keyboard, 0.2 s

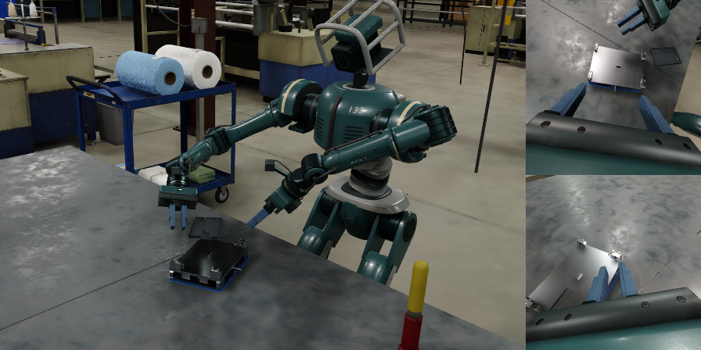R -219 690 1453, 11 54 -84, -96 -17 -23, 20. L 14 608 1350, -61 74 27, 40 0 92, 90. Base. Camera 816, 1 34 94, 100 -3 0

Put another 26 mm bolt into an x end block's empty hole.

R> d7 f2 w45 i7 q6 j8 x4
